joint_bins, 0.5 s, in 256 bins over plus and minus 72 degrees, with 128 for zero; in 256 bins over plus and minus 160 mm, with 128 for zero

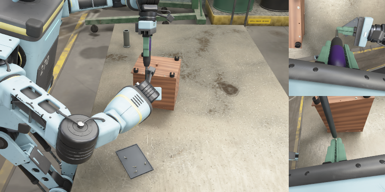R joints 90 38 -89 100 -69 39 -48, 470 -12 193, 0 80 -60, 100 1 0, 2. L joints 106 29 -73 99 -81 88 -121, 472 55 343, -1 -34 -94, -20 -92 34, 30. Torso joints 471. Base. Camera 485 -937 881, -2 80 -60, 100 2 0

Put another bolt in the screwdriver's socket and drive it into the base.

128 128 128 128 128 128 128 2 127 128 128 128 127 127 128 1 128 128 128 128
